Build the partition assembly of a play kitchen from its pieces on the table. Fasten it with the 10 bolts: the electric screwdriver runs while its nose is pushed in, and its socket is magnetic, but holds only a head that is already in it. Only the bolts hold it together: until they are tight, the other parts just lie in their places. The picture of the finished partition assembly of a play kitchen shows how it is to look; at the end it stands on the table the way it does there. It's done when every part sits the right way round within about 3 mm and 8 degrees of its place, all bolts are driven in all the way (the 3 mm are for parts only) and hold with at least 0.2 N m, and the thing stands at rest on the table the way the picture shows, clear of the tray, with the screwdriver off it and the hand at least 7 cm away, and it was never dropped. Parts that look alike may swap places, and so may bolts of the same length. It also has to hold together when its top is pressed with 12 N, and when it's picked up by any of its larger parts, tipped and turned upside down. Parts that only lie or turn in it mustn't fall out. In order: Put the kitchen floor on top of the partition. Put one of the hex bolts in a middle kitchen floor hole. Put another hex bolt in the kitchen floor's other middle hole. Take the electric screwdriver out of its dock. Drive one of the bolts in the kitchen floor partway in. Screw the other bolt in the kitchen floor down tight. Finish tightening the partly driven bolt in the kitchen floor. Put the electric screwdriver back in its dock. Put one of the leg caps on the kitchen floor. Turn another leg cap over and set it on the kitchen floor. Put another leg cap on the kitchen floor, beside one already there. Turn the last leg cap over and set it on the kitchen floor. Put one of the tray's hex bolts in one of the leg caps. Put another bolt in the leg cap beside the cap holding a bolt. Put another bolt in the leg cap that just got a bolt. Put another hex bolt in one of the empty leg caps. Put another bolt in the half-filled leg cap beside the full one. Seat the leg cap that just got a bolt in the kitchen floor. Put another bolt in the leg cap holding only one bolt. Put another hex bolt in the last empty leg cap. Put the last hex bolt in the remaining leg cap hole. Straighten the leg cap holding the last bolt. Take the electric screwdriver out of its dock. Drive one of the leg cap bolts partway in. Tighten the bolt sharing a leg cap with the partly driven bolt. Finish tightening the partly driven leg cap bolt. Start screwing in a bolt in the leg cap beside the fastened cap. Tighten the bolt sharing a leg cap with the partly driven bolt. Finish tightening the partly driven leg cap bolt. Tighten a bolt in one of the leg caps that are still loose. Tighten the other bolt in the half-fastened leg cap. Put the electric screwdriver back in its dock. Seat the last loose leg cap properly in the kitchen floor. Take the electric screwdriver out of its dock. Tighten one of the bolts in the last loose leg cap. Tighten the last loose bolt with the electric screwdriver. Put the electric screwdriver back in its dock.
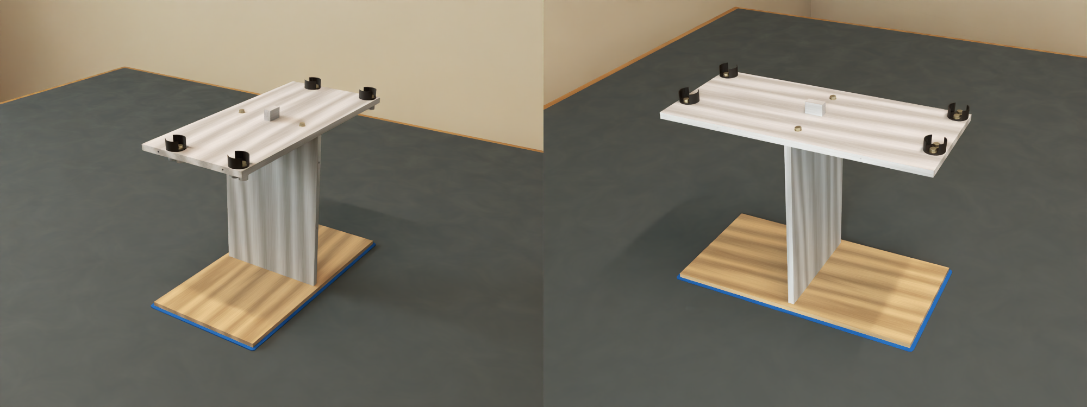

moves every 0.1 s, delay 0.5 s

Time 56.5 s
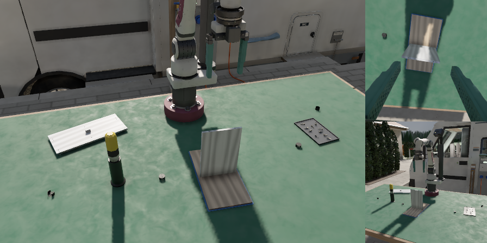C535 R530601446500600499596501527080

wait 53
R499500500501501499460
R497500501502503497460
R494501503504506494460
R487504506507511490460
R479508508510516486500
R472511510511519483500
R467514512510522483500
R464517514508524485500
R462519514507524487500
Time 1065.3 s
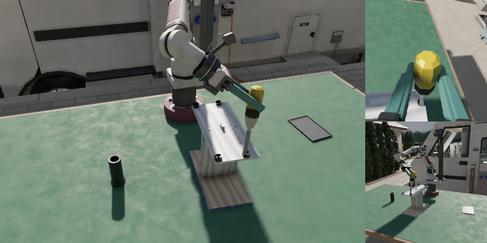C535 R548604410581557489499483401032

hold
hold
hold
hold
R501505501
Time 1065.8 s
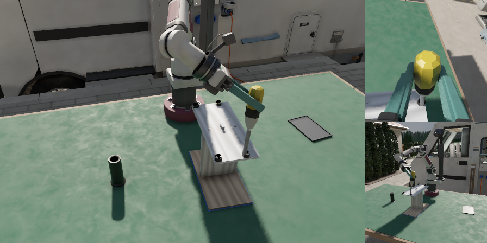C535 R548604410581557489499483401032

hold
R500505501
hold
hold
R501506501
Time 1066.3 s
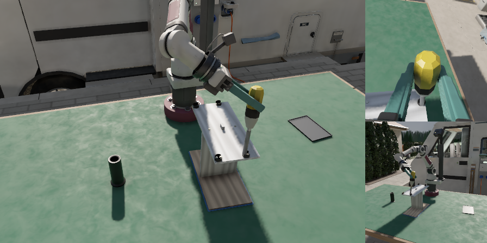C535 R548604410581558489499483401032

hold
hold
hold
hold
hold
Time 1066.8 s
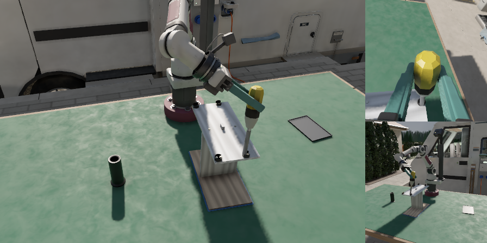C535 R548604410581558489499483401032

hold
R500506500
hold
R500507501
hold
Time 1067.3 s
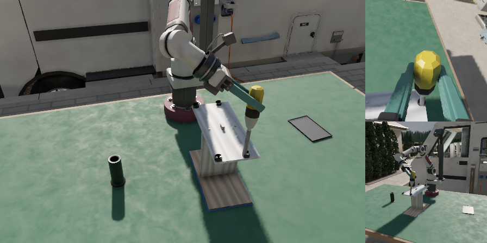C535 R548604410581558489499483402032

hold
R500505501503499500500
R500503501503497500500
R500501501503497500500
R500500502502498500500
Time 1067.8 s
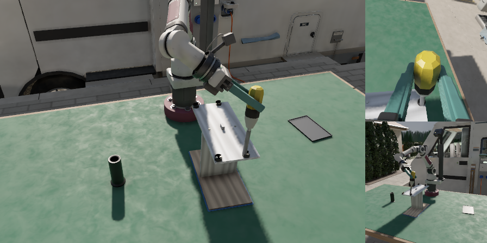C535 R548604410581557489499483402032

R500498501502499500500
R500498501
R500498501
hold
hold
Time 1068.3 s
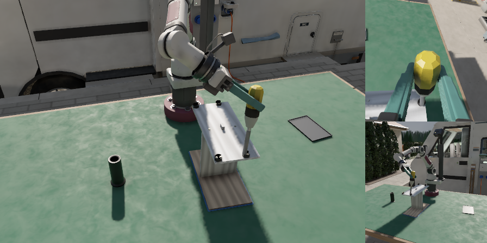C535 R548603411581558492503483401032

hold
hold
hold
hold
hold
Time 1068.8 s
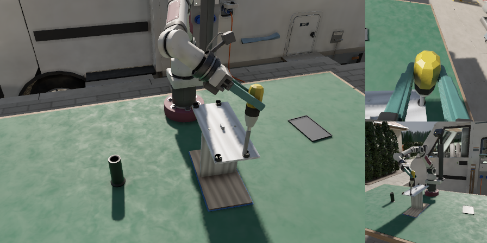C535 R548603410581558493503484401032

hold
hold
hold
hold
hold
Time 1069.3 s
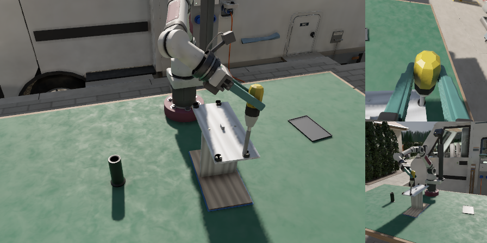C535 R548603410581558493503484401032

hold
hold
hold
R501498501502500500500
hold
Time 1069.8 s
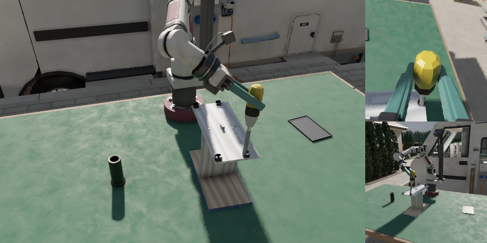C535 R548603410581558493503484401032

hold
hold
hold
hold
hold
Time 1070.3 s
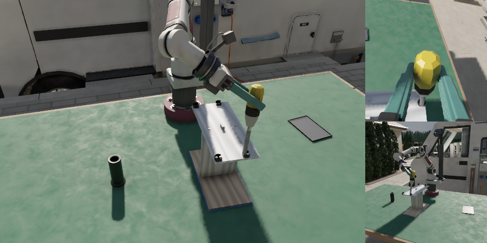C535 R548603410581558493503484401032

hold
hold
hold
R501499501
hold
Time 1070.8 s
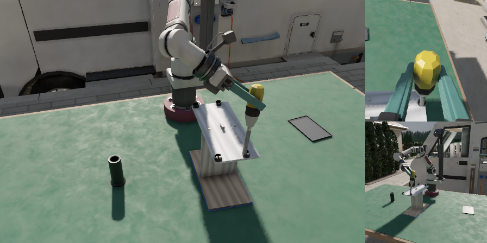C535 R548603410581558493503484401032

hold
hold
hold
hold
R501499502
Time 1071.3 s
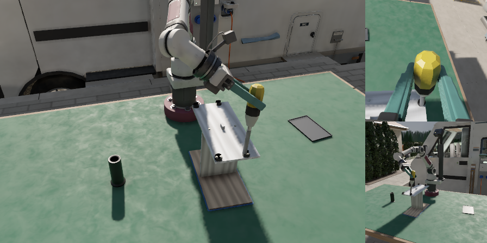C535 R548603410581558493503484401032

R501499503
hold
hold
hold
hold
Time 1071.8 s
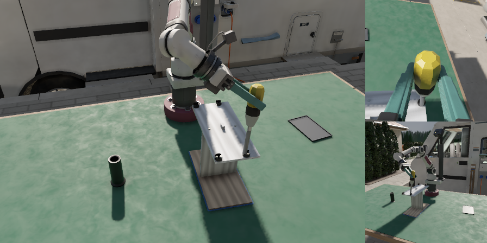C535 R548603411581558493503484401032

hold
hold
hold
hold
hold
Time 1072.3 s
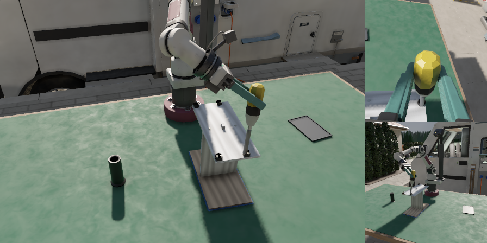C535 R548603411581558493503484401032

hold
hold
hold
hold
hold
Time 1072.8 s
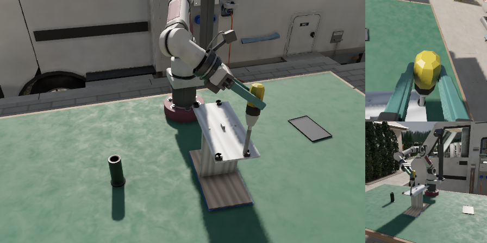C535 R548603411581558493503484401032

hold
hold
hold
hold
hold
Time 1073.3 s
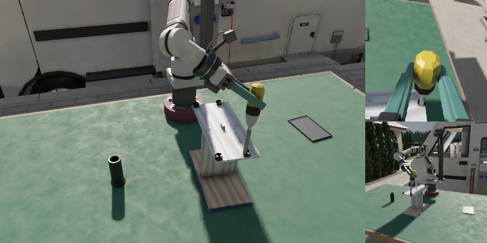C535 R548603411581558493503484401032

hold
hold
hold
hold
hold
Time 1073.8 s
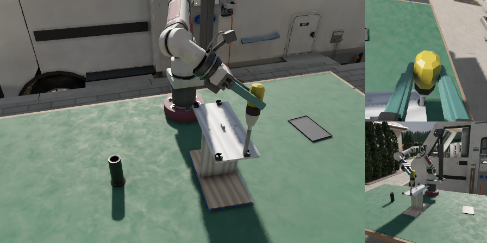C535 R548603411581558493503484401032

hold
hold
hold
hold
hold
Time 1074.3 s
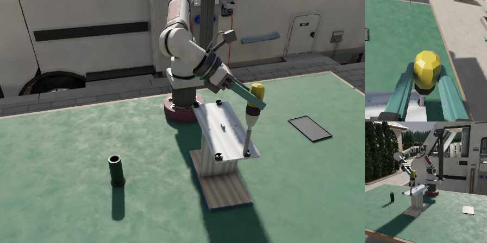C535 R548603411581558493503484401032

hold
hold
hold
hold
hold
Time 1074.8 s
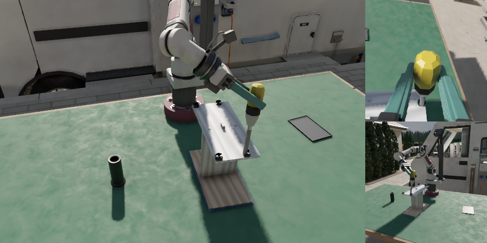C535 R548603411581558493503484401032

hold
hold
R501499500
R501499499
hold
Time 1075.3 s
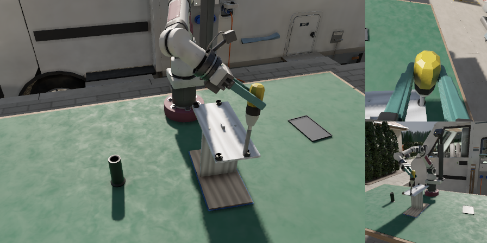C535 R548603411581558493503484401032

hold
hold
hold
hold
hold
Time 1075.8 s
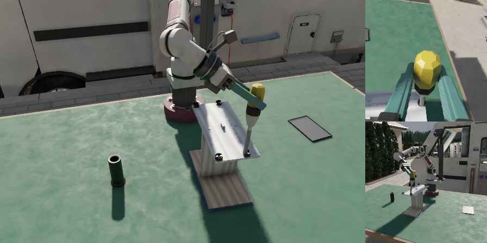C535 R548603410581558494503485401032

hold
hold
hold
hold
hold
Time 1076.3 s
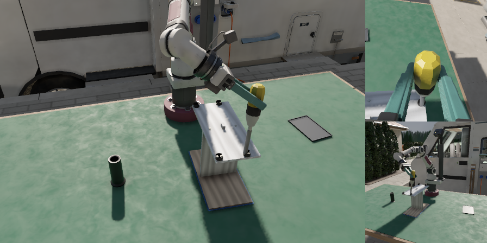C535 R548603410581558494503485401032

hold
hold
hold
hold
R500498500
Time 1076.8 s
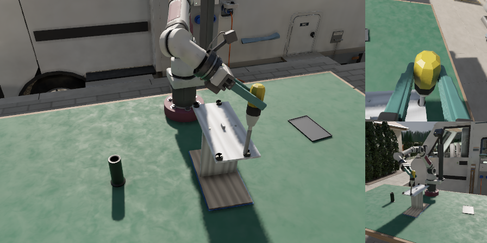C535 R548603410581558494503485401032

R500497501
R500496501
R500496500
R500496500
R500497500
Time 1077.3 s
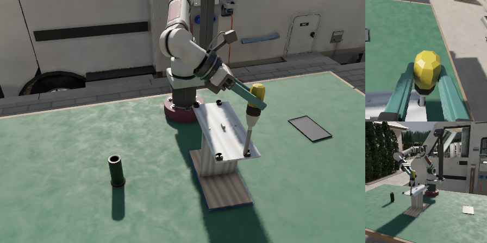C535 R548603410581558494503485401032

hold
hold
hold
hold
hold
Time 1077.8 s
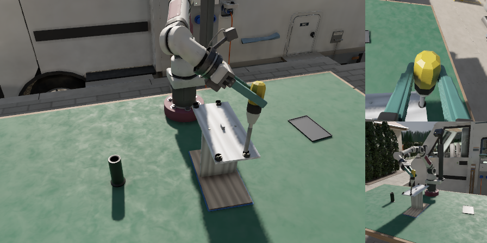C535 R548601411581558494503486401032

hold
hold
hold
hold
hold
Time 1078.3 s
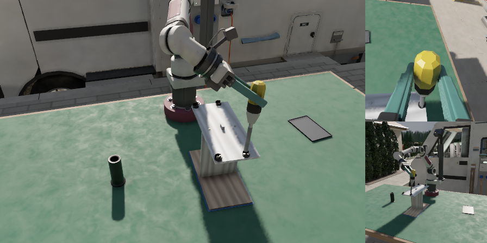C535 R548601411581558494503486401032

hold
hold
hold
hold
hold
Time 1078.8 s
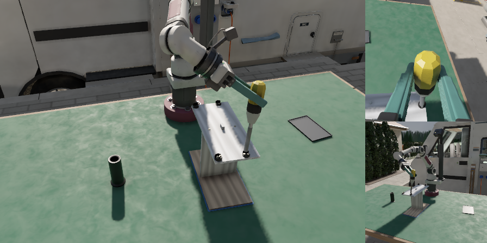C535 R548601411581558494503486401032

hold
hold
hold
hold
hold
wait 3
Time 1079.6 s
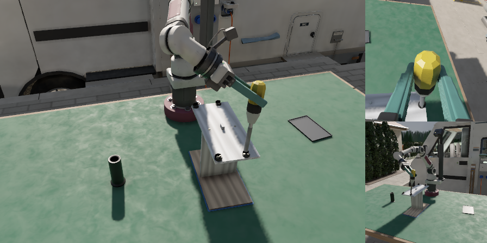C535 R548601411581558494503486401032

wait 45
R500499500500501500500
R500499498501502499500
R499499496503503498500
R498498492505505497500
R498497488506507496500
R498498486507509495500
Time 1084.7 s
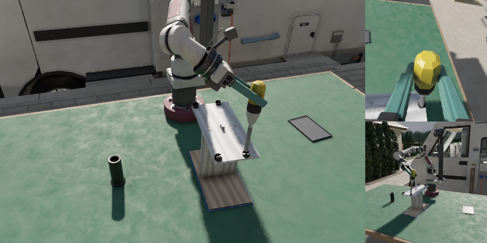C535 R548601411581558494503486401032

R498498488506509495500
R498498491505507497500
R499499494503504498500
R499499498501502499500
hold
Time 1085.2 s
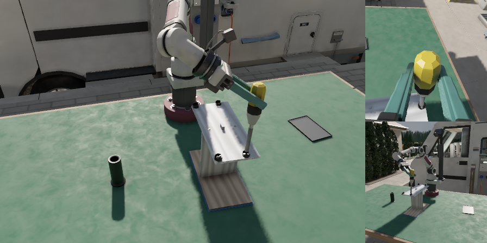C535 R548600407583555492495493400032

R500499500
hold
R500500500
hold
hold
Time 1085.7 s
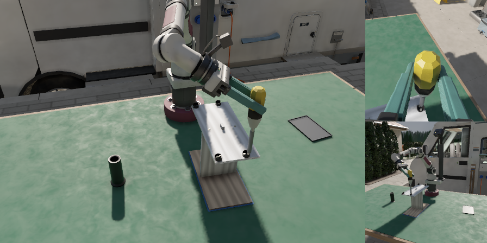C535 R547600403585551487485501401032

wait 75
R498500501
R493501502
R491501502
hold
R499500500
hold
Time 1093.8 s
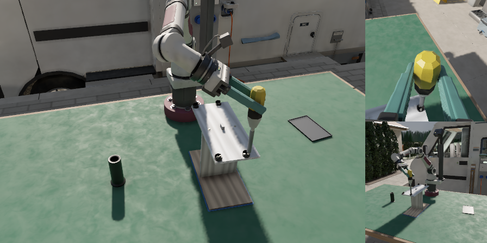C535 R547600403585551487484501401032

hold
hold
hold
hold
hold
hold
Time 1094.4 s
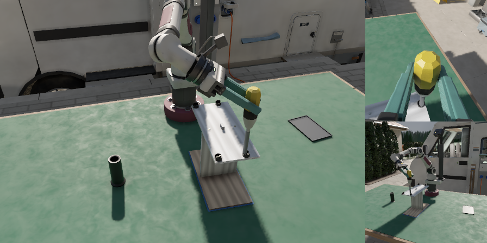C535 R545600404585551487484501401032

hold
hold
hold
hold
hold
hold
hold
R499499500
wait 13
R500500500
R500502500
R500503500
hold
hold
hold
hold
hold
hold
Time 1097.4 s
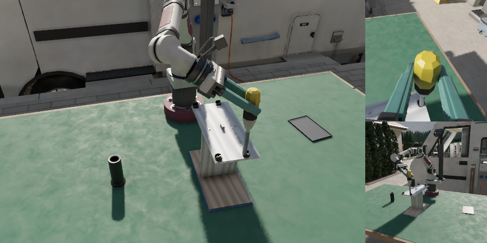C535 R545601404585551487484501401032

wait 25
R500501500
R500502500
R500503500
R500504500
R500504500
hold
R500504500
hold
R500503500
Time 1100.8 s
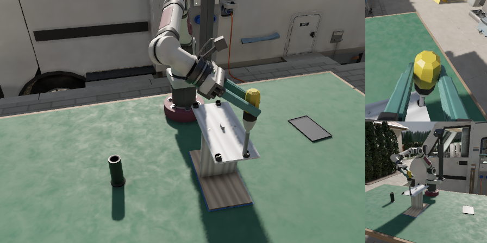C535 R545602404585551487484501401032

R500503500
R500504500
hold
hold
hold
